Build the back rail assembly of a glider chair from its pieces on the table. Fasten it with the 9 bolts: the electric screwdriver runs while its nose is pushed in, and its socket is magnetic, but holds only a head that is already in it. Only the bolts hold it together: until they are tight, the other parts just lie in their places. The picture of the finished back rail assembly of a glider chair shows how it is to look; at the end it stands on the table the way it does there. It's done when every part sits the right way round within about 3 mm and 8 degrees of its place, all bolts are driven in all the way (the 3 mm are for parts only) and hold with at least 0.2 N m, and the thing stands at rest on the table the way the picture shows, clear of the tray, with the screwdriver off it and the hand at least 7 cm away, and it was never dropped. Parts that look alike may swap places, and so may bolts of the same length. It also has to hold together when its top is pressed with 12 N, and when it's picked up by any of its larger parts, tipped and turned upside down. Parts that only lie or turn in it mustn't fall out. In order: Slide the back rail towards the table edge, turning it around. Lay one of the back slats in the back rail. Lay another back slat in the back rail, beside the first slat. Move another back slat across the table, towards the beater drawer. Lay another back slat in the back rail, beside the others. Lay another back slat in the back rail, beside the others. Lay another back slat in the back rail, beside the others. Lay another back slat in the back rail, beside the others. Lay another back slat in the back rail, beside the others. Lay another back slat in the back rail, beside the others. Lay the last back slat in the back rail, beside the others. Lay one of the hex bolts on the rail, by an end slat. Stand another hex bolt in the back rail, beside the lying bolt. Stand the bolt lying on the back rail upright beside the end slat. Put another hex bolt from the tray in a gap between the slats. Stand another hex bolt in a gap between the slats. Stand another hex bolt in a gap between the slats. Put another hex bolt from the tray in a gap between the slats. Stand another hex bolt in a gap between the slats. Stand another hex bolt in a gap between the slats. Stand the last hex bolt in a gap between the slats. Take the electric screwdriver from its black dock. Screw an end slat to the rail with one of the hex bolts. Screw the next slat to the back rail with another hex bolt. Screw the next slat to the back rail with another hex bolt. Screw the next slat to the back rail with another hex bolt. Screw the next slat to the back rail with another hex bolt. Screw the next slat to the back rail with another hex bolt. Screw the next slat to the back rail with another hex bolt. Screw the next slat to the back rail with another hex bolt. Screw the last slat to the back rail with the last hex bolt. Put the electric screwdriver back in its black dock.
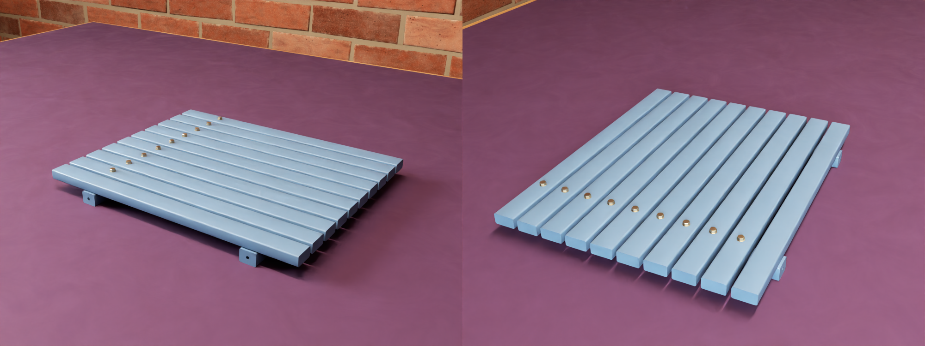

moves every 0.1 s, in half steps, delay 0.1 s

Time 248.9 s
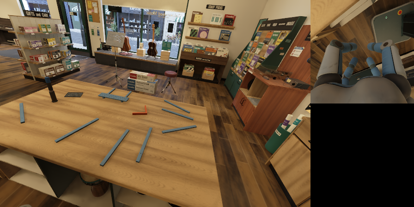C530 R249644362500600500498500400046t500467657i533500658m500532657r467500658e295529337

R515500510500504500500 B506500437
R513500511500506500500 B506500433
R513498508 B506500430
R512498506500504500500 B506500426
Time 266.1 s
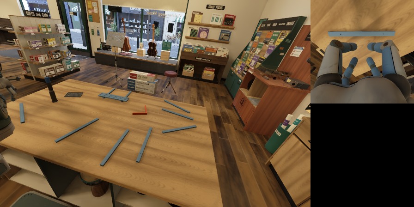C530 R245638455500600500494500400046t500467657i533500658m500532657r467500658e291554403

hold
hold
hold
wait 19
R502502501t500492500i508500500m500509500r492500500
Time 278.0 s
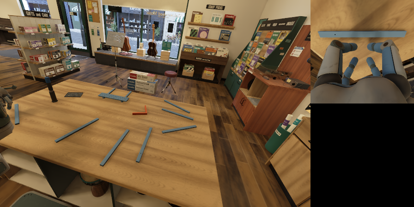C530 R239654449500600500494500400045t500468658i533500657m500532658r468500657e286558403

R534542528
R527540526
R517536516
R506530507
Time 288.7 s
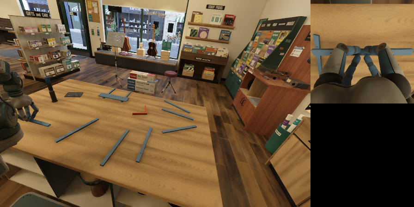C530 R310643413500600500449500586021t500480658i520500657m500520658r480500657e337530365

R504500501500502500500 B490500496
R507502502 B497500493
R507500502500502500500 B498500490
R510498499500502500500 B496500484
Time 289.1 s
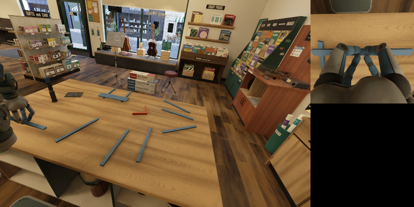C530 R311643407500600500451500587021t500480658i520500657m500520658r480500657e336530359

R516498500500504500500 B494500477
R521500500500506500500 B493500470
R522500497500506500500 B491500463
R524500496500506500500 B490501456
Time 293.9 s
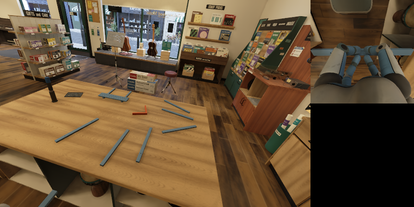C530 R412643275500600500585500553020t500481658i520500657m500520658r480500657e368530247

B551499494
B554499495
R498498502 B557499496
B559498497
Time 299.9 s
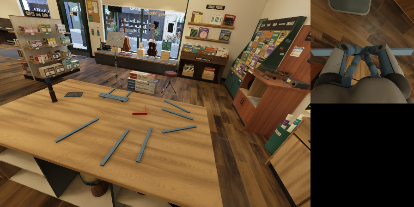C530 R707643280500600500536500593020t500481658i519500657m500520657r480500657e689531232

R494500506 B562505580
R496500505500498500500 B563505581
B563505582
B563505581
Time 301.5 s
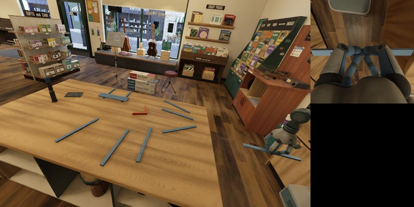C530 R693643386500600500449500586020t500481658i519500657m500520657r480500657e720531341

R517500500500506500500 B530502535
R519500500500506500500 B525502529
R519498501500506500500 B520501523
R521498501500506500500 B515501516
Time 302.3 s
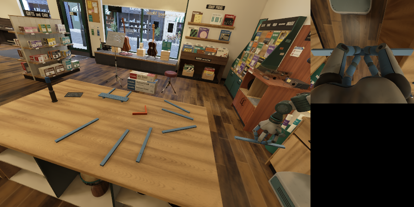C530 R690643401500600500444500583020t500481658i519500657m500520657r480500657e720530356

R508500500 B509501502
R505500503 B515501500
R505500503500502500500 B520501497
R507500503 B524501495
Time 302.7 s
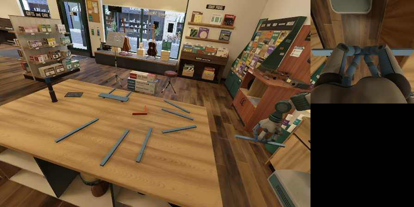C530 R691643405500600500444500583020t500481658i519500657m500520657r480500657e721530359

R508500500500502500500 B529501493
R508500500500502500500 B534500491
R509500502500502500500 B538500490
R506500501 B542500491
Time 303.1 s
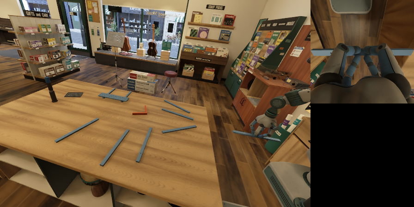C530 R694643417500600500445500584020t500481658i519500657m500520657r480500657e723530372

B546499491
R502500500 B550499491
B553499492
R500500500 B557498494
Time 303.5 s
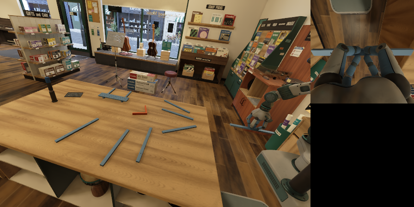C530 R700643440500600500446500584020t500481658i519500657m500520657r480500657e729530397

R498500500 B560498494
R498500502 B562498497
R496498499500498500500 B565498498
R494498499 B567498499
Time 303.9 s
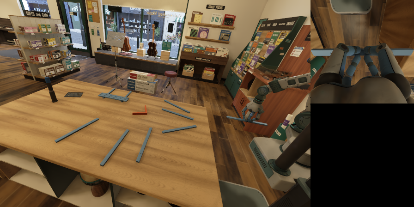C530 R705643463500600500447500584020t500481658i519500657m500520657r480500657e734530417

R496500501 B569498501
R496500499500498500500 B571499502
R496500499 B572499503
R496500501 B572499503
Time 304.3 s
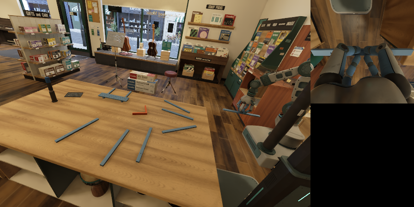C530 R712643497500600500445500584020t500481658i519500657m500520657r480500657e741530455

B573499502
B573499503
B573499503
B573499503
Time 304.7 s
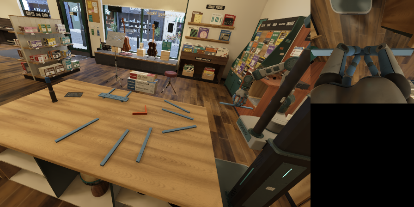C530 R718643529500600500445500584020t500481658i519500657m500520657r480500657e748530487

R498500500 B572500503
B571500503
B569500501
R502498500 B567499500
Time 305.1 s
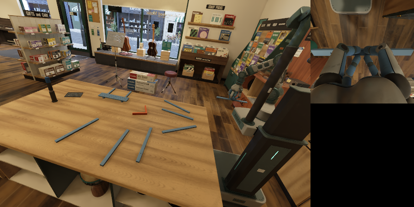C530 R723643557500600500445500583020t500481658i519500657m500520657r480500657e752530511

R504498499 B565500500
B563500502
R498500500 B560500501
B557500500
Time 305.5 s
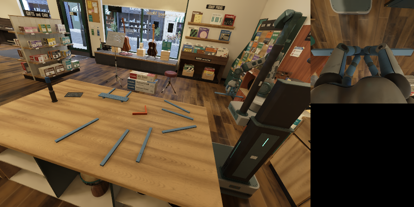C530 R730643589500600500445500583020t500481658i519500657m500520657r480500657e759530546

B554500501
B551500501
B547500501
B543500500
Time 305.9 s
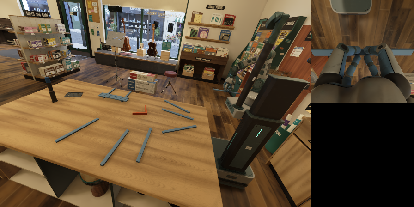C530 R734643612500600500445500583020t500481658i519500657m500520657r480500657e764530568

R502498498 B538500500
B534500500
B530500500
B525500500
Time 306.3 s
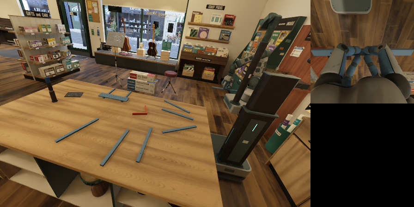C530 R738643628500600500445500583020t500481658i519500657m500520657r480500657e767530583

B520500500
B516500500
B511500500
B506500500
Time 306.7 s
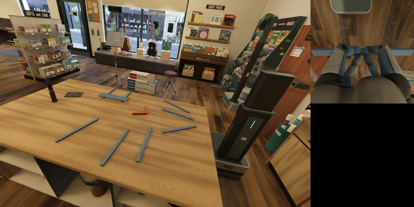C530 R739643636500600500445500583020t500481658i519500657m500520657r480500657e768530590

B503500500
B504500504
R494500499 B509500511
R484500499500496500500 B515500519
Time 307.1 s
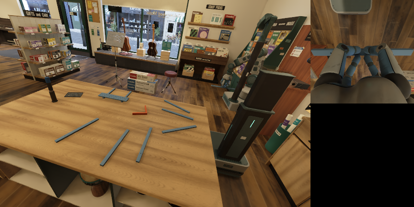C530 R738643638500600500444500583020t500481658i519500657m500520657r480500657e768530593

R476500500500494500500 B520500527
R475500498500494500500 B525501534
R477500495500492500500 B529501541
R477500495500492500500 B534501546
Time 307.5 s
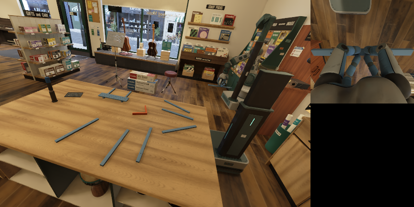C530 R726643645500600501434499575020t500481658i519500657m500520657r480500657e760530606

R479500494500494500500 B539502552
R482500495500496500500 B543502558
R482500494500496500500 B547503562
R484500493500496500500 B550503567
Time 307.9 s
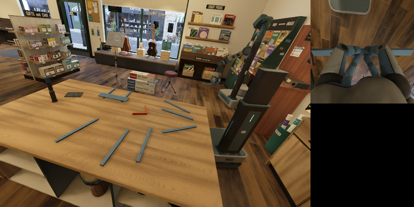C530 R709643655500600501421499562020t500481658i519500657m500520657r480500657e751530621

R486500495498494500500 B553504570
R489500494 B556504573
R491500494500496500500 B558504576
R491500494 B560505578
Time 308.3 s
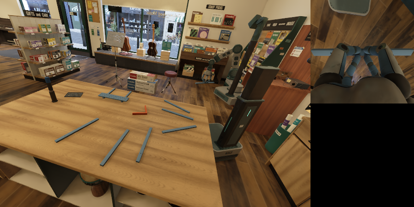C530 R683643665500600500409500541020t500481658i519500657m500520657r480500657e732531643

R494498492 B562505580
R494498493500498500500 B563505580
B563505581
R497500496 B563506582
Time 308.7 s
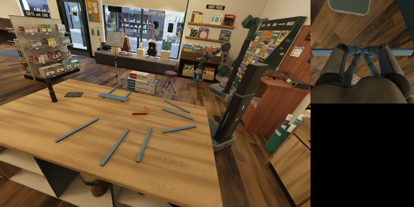C530 R653643670500600500401500515020t500481658i519500657m500520657r480500657e707531662

B563506581
R500500500 B562505578
R502500504 B561505576
R503498506500502500500 B560505576
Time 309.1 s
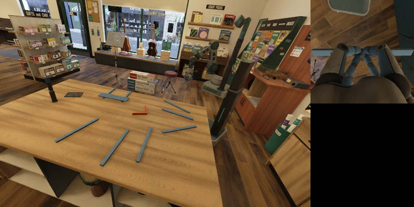C530 R622643669500600500401500489019t500481657i519500657m500520657r480500657e677531675

B558505573
R501500504 B555504569
R501500509500502500500 B552504566
R502500511500504500500 B549504563
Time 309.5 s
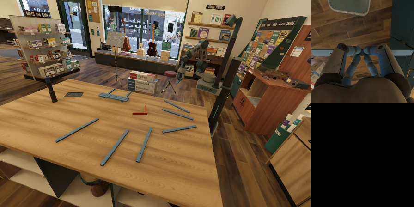C530 R596643663500600500406500467019t500481657i519500657m500520657r480500657e647531680

R501500509501504502500 B545504558
R501498511501504502500 B541503551
R500498515500504500500 B537503545
R499500520500506500500 B533502540
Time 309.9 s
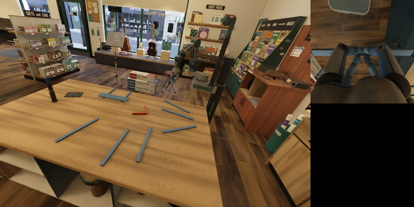C530 R576643654499600500412499452019t500481657i519500657m500520657r480500657e624531680

R500500519500506500500 B528502533
R500498521500506500500 B523502526
R500498521500506500500 B519501520
R499500521502506499500 B514501513
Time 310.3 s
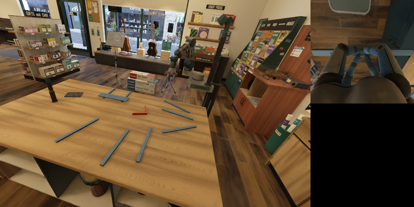C530 R563643650500600500416500445019t500481657i519500657m500520657r480500657e610530679

R500500523500506500500 B508501507
R499498521500506500500 B502501503
R500498516
R500498510500502500500
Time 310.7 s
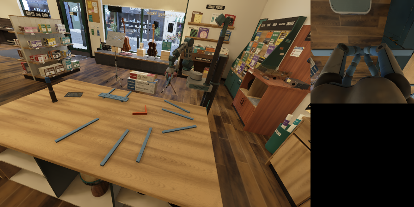C530 R559643653500600500415500448019t500481657i519500657m500520657r480500657e606530681

hold
hold
R500500500
hold
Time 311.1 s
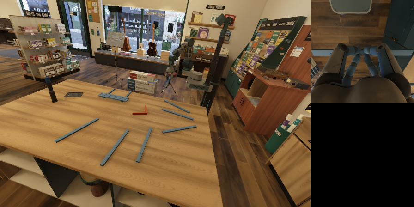C530 R560643654500600500415500448019t500481657i519500657m500520657r480500657e606530681

R499500502
R500500502500502500500
R500498502
R500500500 B500500500
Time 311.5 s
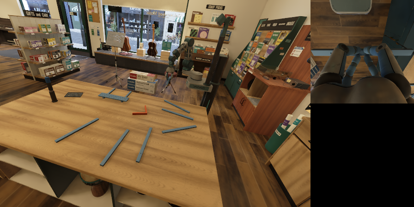C530 R559643654500600500415500448019t500481657i519500657m500520657r480500657e606530681

hold
E501500
E516499
E544496
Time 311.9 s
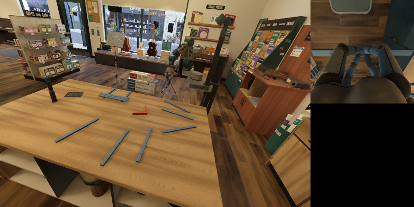C530 R559643654500600500414500448019t500481657i519500657m500520657r480500657e606530681

E578492
E607488
E621486
E619486
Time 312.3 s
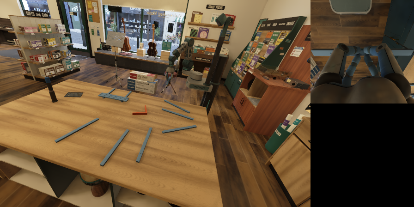C530 R559643654500600500414500448019t500481657i519500657m500520657r480500657e606530681

E600489
E566493
hold
hold
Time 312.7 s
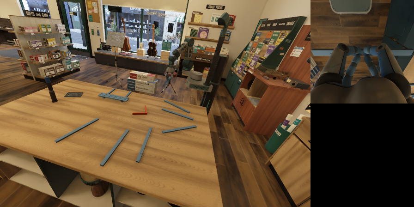C530 R559643654500600500414500448019t500481657i519500657m500520657r480500657e606530681

hold
hold
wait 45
E496500
E477502
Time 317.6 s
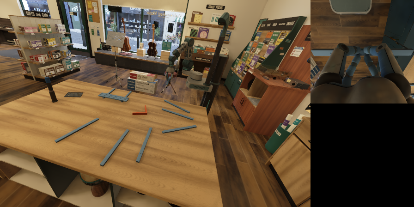C530 R559643654500600500414500448019t500481657i519500657m500520657r480500657e606530681

E446506
E413510
E388513
E378514
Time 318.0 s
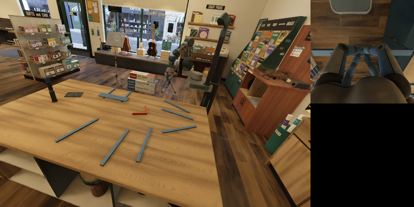C530 R559643654500600500414500448019t500481657i519500657m500520657r480500657e606530681

E385513
E409510
E444506
hold
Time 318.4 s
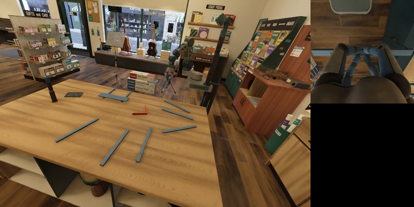C530 R559643654500600500414500448019t500481657i519500657m500520657r480500657e606530681

hold
hold
hold
hold
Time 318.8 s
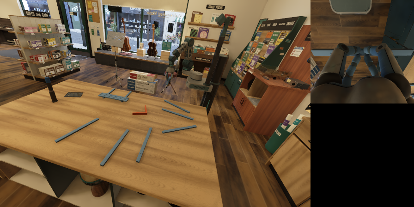C530 R559643654500600500414500448019t500481657i519500657m500520657r480500657e606530681

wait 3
B502500500
B507500500
B515500500
B525500499
